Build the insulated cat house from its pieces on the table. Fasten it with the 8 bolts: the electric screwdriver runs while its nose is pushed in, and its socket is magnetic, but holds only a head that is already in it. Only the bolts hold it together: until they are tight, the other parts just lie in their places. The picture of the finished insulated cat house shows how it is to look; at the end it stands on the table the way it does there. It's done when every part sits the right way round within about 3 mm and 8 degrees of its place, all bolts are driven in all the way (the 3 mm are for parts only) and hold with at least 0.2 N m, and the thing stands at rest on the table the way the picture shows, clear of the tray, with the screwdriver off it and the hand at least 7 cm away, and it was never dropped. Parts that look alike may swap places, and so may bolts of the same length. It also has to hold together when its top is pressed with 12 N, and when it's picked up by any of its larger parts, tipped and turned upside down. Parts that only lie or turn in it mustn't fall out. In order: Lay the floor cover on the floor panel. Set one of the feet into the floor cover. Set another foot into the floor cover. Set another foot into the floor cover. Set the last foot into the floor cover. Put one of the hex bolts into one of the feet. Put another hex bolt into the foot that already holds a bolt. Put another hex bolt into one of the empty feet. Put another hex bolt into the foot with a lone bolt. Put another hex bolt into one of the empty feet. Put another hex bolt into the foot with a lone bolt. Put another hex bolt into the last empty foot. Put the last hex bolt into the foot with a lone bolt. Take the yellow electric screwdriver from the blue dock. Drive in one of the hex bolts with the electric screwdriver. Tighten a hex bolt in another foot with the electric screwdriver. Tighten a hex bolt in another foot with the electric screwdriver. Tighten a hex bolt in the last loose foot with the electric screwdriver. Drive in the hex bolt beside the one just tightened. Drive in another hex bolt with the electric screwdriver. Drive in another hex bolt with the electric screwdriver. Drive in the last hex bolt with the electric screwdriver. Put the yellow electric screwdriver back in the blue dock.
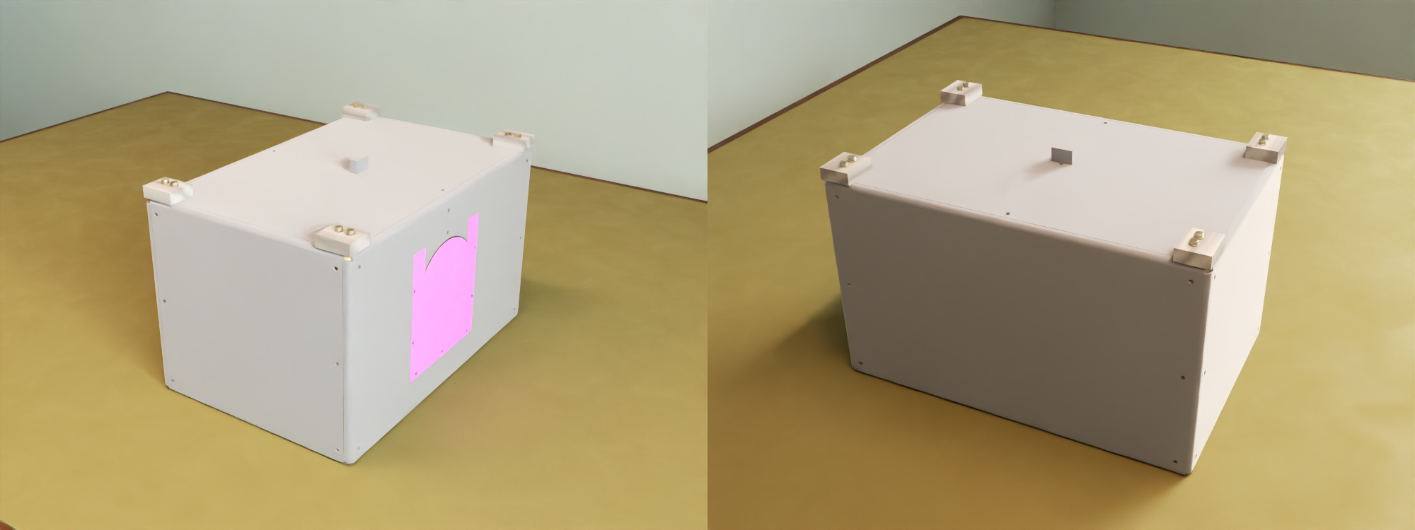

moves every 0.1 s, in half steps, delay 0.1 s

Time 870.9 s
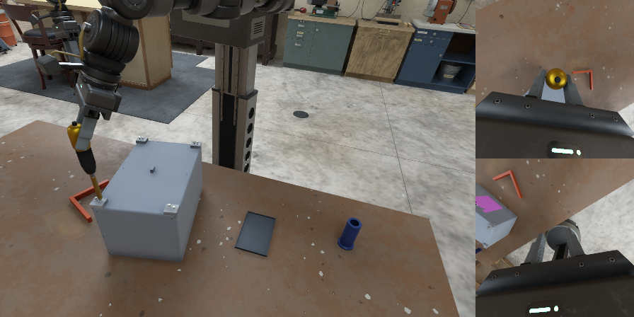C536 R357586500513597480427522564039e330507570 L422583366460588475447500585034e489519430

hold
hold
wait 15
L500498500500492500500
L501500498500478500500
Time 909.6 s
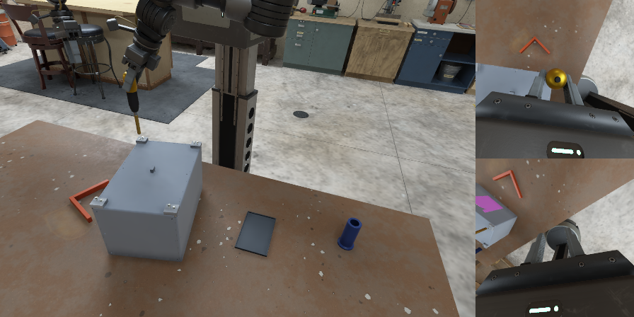C536 R357586500513597480427522564039e330507570 L425580437453588506514500599034e517524419

hold
hold
hold
hold
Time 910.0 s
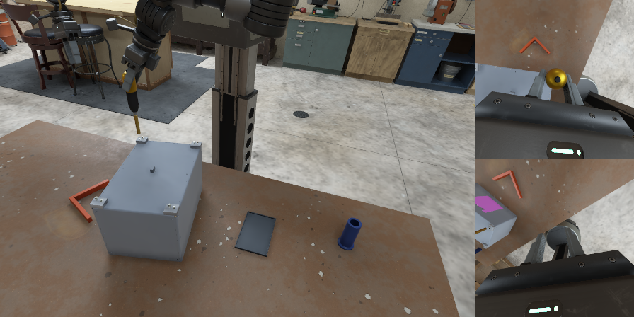C536 R357586500513597480427522564039e330507570 L425580437453588506514500599034e517524419

hold
hold
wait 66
L503498500
L507496501
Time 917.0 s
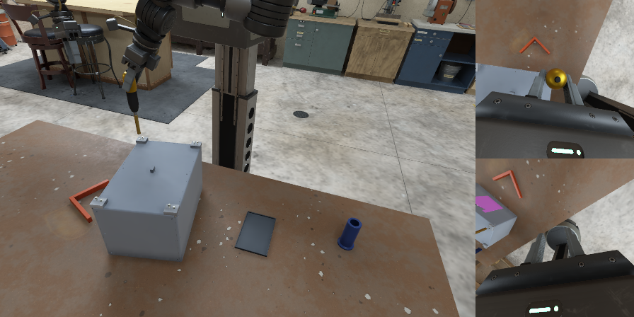C536 R357586500513597480427522564039e330507570 L425580437453588506514500599034e517524419

L520494498e518488497
L536494494e536478494
Re500502500 L556494489
L574498489501502498500e572490492
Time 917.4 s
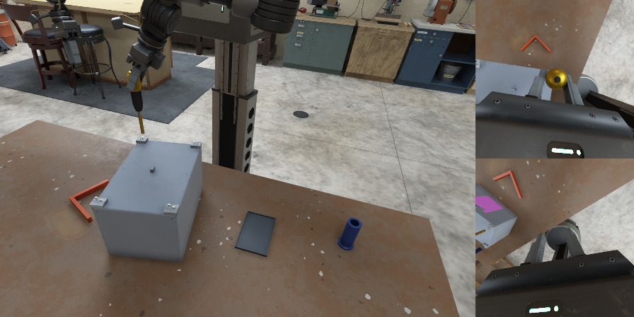C536 R357586500513597480427523564039e329505569 L432580436453588506514501599034e524522418

L588498488
L594494484
L595500486
L597504484
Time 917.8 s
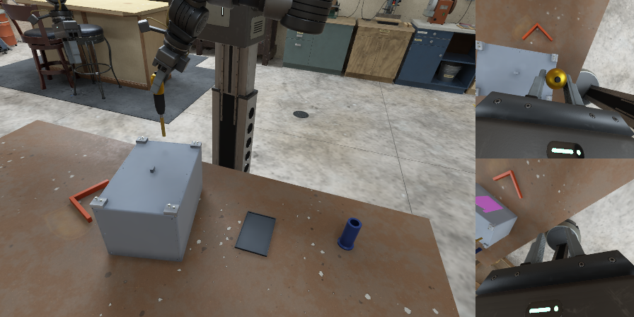C536 R357586500513597480427523564039e329507570 L451580433453588507515500599034e543522418

L590504486
L577504489
L559504492
L536500494
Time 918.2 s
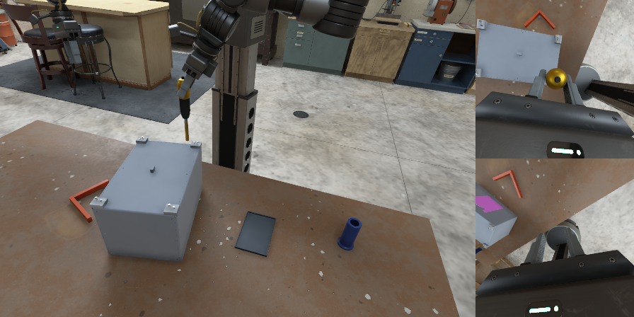C536 R358586500513597480427522564039e329507570 L467581430453588507515500599034e559524421

L520498498
hold
hold
L500498500
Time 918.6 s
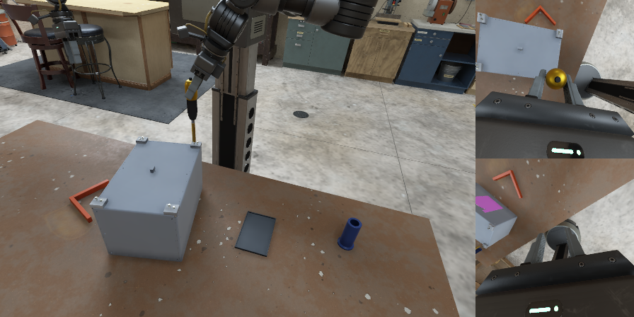C536 R357586500513597480427522564039e329507570 L469581430454588507515500599034e562524421

hold
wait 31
L500498503
L499500504
L496500507e497494500
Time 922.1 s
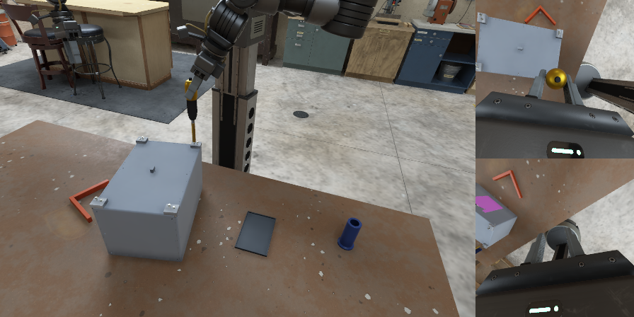C536 R357586500513597480427522564039e329507570 L469581430453588507515500599034e562524421

L497500510
L495500512
L497502513
L497502510
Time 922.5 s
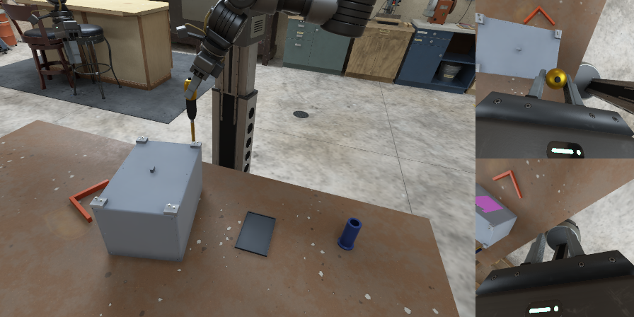C536 R357586500513597480427522564039e329507570 L468582432453588507515500599034e561523421

L498504506
L499504504
hold
L500500500
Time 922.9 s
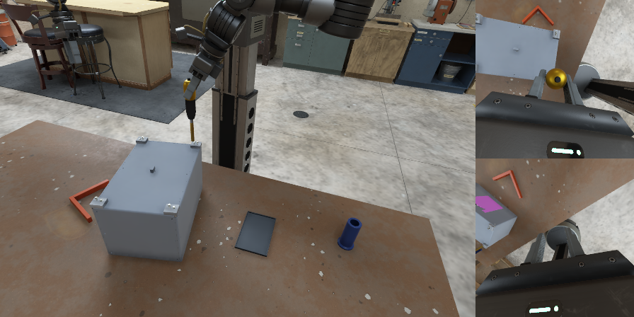C536 R357586500513597480427522564039e329507570 L468583433453588507515500599034e560524421

L500500500
hold
L502500501
hold
L500500500
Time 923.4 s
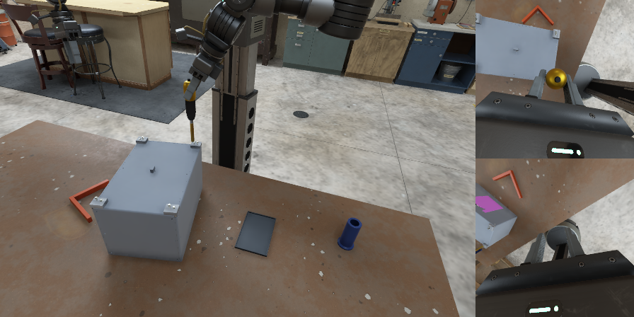C536 R357586500513597480427522564039e329507570 L468583433453588507515500599034e560524421

L500502500
hold
L502498501
hold
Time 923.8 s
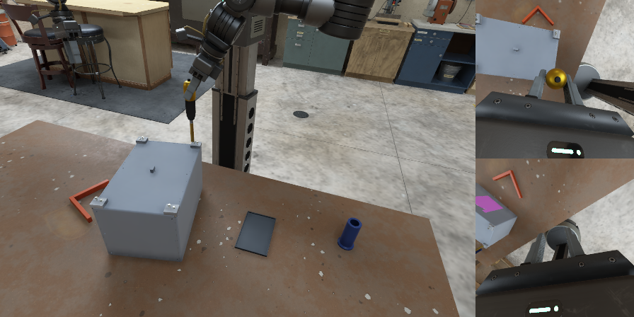C536 R357586500513597480427522564039e329507570 L468583433453588507515500599034e560524421

hold
hold
hold
hold
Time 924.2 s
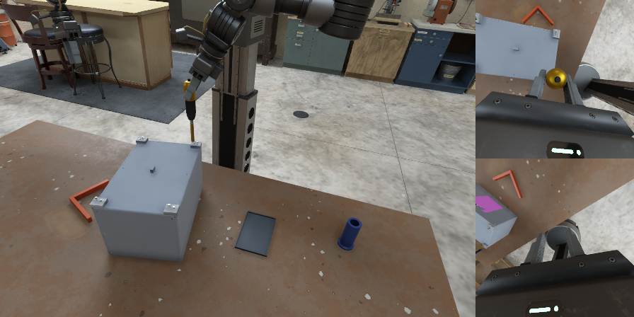C536 R357586500513597480427522564039e329507570 L468583433453588507515500599034e560524421

hold
hold
L500498500
hold
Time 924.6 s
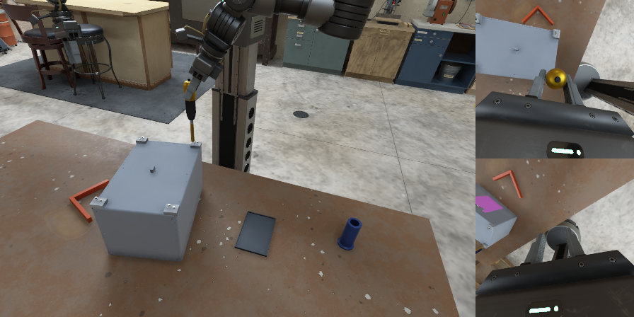C536 R357586500513597480427522564039e329507570 L468583433453588507515500599034e560524421

hold
hold
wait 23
L502498501500504500500
L500500503500518500500
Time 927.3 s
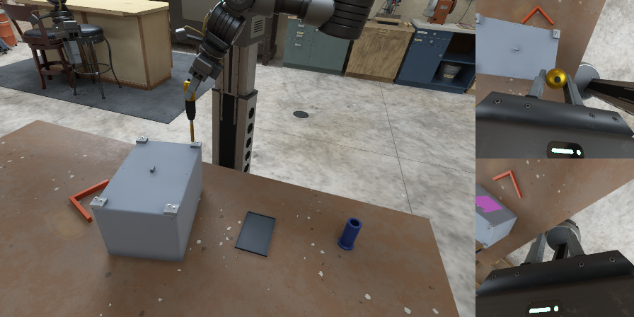C536 R357586500513597480427522564039e329507570 L468583433454588508516500599034e560524421

L500500503500530500500
L500502503500538500500
L502502501500540500500
L502502501500538500500
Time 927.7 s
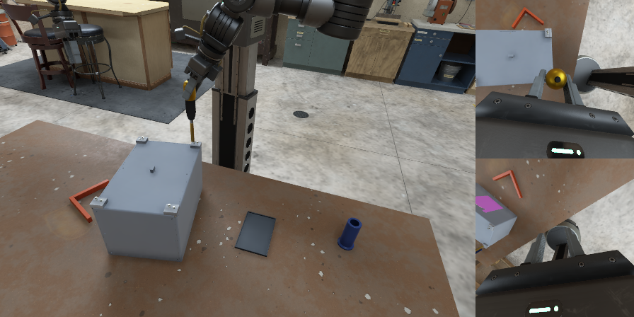C536 R357586500513597480427522564039e329507570 L468583434457588519540500592034e559524421

L500502500500528500500
L500502500500502500500
L498502499500476500500
L501502498499462502500
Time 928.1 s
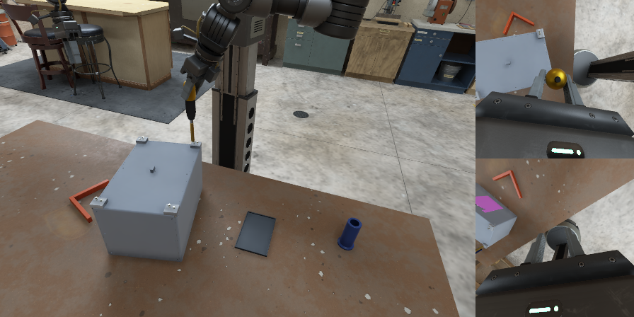C536 R357586500513597480427523564039e329507570 L468583434458588521544499590034e558524420

L501500498500460500500
L501502498500460500500
L498502499500466500500
L498500499500480500500
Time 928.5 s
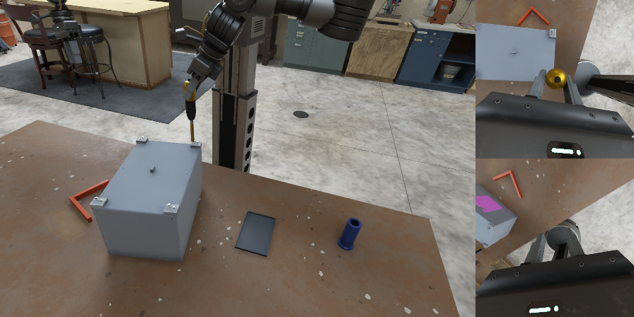C536 R358586500513597480427522564039e329507570 L468583433453588508518500598034e560525421

hold
hold
hold
hold
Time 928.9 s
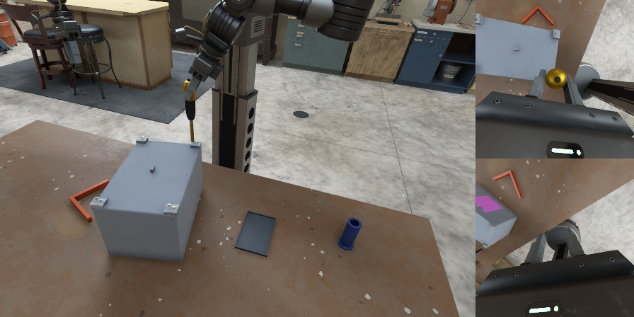C536 R357586500513597480427522564039e329507570 L468583433453588507515500599034e560525421

hold
hold
hold
hold
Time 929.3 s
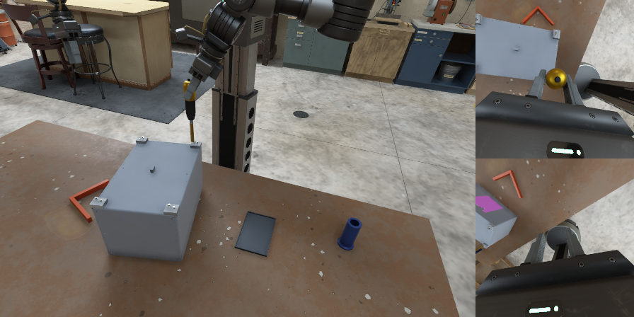C536 R357586500513597480427522564039e329507570 L468583433453588507515500599034e560525421

hold
hold
hold
hold
hold
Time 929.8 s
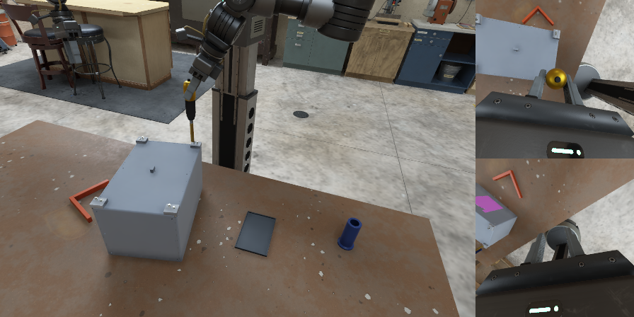C536 R357586500513597480427522564039e329507570 L468583433453588507515500599034e560525421

hold
hold
hold
hold
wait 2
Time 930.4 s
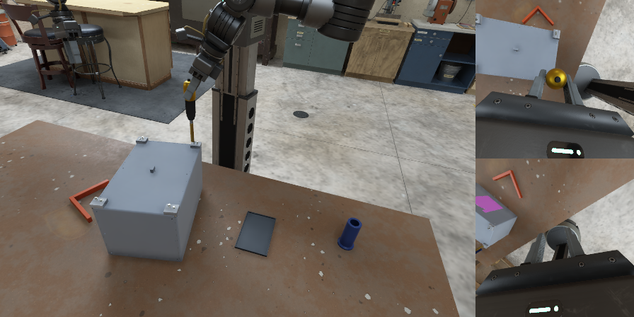C536 R357586500513597480427522564039e329507570 L468583433453588507515500599034e560525421

hold
hold
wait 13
L500498500
L500496500
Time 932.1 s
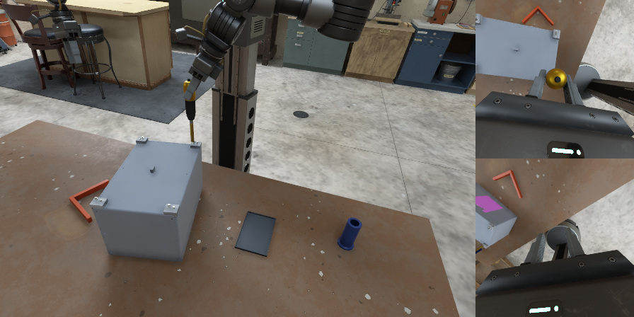C536 R357586500513597480427522564039e329507570 L468583433453588507515500599034e560525421

L500494500
hold
L502498501
hold
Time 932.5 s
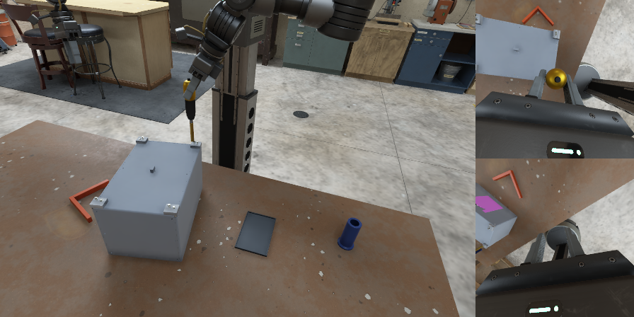C536 R357586500513597480427522564039e329507570 L468583433453588507515500599034e560525421

L502500501
L499500502
L499502502
hold
